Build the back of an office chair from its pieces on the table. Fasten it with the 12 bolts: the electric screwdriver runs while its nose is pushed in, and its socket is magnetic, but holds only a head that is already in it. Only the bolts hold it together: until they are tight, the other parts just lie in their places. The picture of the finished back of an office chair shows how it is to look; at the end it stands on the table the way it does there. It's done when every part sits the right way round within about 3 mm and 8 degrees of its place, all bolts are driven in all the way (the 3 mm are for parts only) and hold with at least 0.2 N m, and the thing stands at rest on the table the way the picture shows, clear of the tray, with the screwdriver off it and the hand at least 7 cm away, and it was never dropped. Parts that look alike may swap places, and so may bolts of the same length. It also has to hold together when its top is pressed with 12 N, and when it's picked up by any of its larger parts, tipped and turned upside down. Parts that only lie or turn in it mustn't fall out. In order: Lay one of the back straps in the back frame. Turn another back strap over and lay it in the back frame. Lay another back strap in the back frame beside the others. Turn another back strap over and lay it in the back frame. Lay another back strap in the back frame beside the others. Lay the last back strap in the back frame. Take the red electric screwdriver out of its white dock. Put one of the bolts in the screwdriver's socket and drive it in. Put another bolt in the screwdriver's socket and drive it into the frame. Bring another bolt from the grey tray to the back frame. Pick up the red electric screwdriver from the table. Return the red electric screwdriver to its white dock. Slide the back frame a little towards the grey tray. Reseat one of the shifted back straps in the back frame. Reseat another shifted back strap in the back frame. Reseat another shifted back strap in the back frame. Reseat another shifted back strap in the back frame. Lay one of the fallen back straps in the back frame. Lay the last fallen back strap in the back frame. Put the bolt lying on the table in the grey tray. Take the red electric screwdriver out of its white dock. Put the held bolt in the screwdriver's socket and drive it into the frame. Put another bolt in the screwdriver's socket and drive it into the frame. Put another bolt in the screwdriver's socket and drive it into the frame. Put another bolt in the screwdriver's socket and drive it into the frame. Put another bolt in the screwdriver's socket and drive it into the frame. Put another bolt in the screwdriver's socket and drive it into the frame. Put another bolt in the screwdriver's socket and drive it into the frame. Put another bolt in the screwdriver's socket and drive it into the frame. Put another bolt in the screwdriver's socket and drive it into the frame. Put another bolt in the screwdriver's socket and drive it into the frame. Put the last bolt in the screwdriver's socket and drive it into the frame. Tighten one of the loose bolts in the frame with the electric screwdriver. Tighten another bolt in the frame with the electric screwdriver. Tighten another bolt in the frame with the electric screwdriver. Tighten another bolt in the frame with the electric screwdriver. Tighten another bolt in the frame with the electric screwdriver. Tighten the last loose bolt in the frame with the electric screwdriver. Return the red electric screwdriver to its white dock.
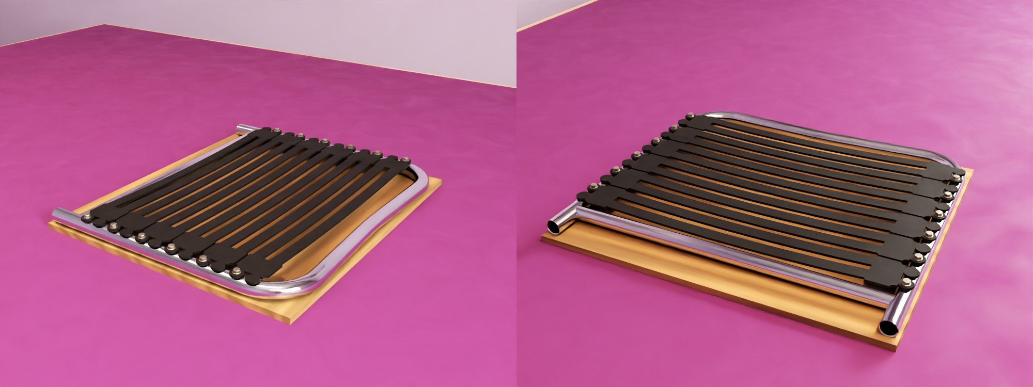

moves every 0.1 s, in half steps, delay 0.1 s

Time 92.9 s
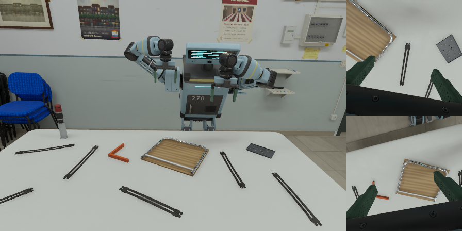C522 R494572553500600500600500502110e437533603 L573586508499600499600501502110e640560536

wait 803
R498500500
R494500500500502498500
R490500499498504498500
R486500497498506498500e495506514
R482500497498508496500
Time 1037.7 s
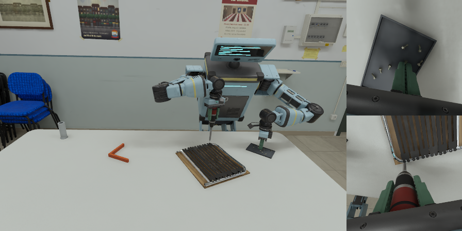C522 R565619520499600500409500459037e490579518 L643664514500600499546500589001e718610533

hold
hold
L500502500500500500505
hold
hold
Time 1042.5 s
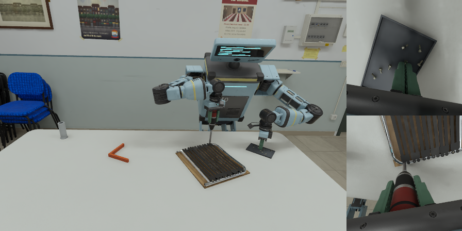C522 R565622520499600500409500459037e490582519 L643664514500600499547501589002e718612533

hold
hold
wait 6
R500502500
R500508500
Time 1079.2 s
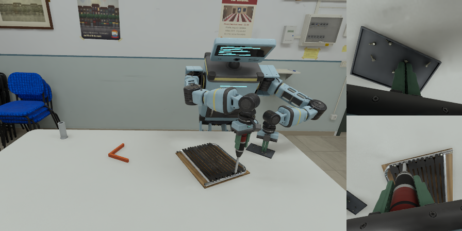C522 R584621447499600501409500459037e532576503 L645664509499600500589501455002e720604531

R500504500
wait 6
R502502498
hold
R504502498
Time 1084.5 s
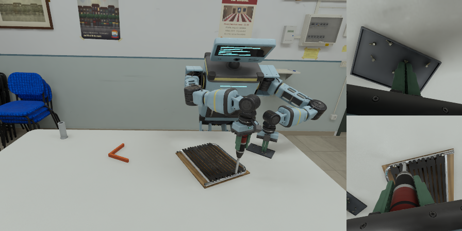C522 R585623447499600501409500459037e533577503 L645664509499600500589501455002e720604531

hold
R500498500
hold
R500500498
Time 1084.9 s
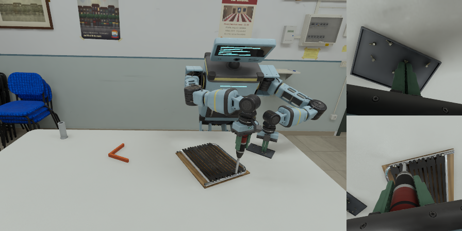C522 R585623447499600501409499459037e533577503 L645664509499600500589501455002e720604531

hold
R500500500
hold
hold
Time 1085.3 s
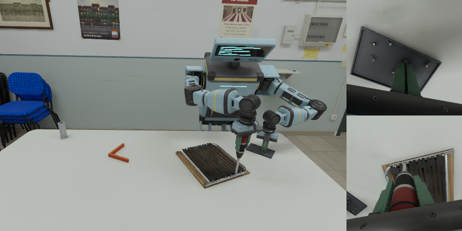C522 R585623447499600501409500459037e533577503 L645664509499600500589501455002e720604531

hold
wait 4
R500504500
R500510498
hold
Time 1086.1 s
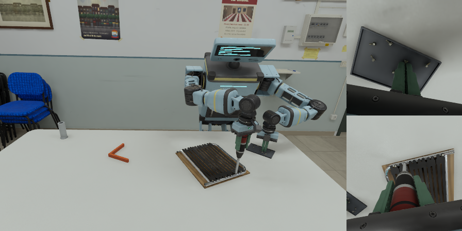C522 R585623447499600501409500459037e533577503 L645664510499600500589501455002e720604531

R500508498
hold
R498508500
hold
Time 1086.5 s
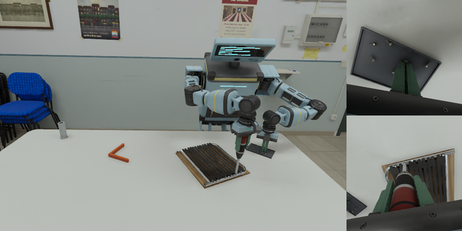C522 R585623447499600501409500459037e533577503 L645664510499600500589501455002e720604531

R500508498
R500506498
R500506500
hold
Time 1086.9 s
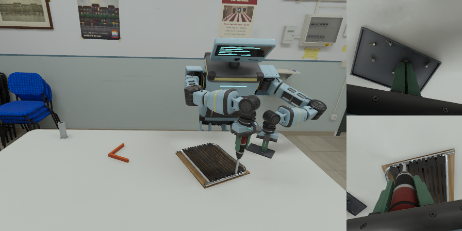C522 R585623447499600501409500459037e533577503 L645664510499600500589501455002e720604531

hold
hold
hold
R500502498
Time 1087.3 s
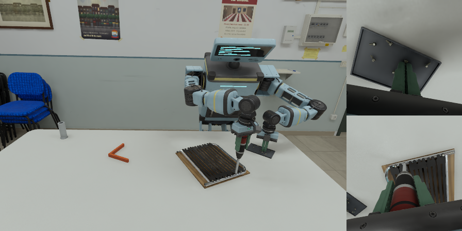C522 R585624447499600501409500459037e533577503 L645664510499600500589501455002e720604531

R500498500
R500498500
hold
hold
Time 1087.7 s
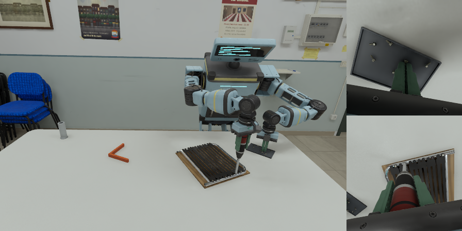C522 R585623447500600501409500459037e533577503 L645664510499600500589501455002e720604531

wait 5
R500502500
R500506498
R500508498
R500508500
hold
R500508500
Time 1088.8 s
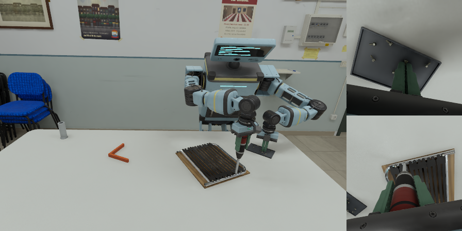C522 R585624447499600501409500459037e533577503 L645664510499600500589501455002e720604531

hold
hold
R500508498
hold
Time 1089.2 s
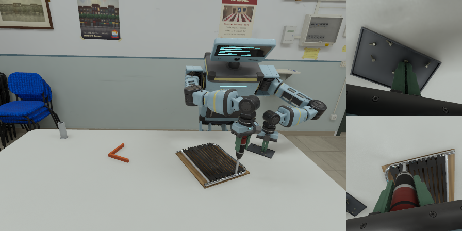C522 R585624447499600501409500459037e533577503 L645664510499600500589501455002e720604531

R500506500
R500500500
hold
R500502500
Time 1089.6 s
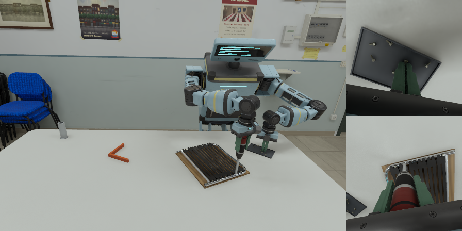C522 R585624447499600501409500459037e533577503 L645664510499600500589501455002e720604531

hold
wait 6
R500502500
R500500500
R500500500500496498500
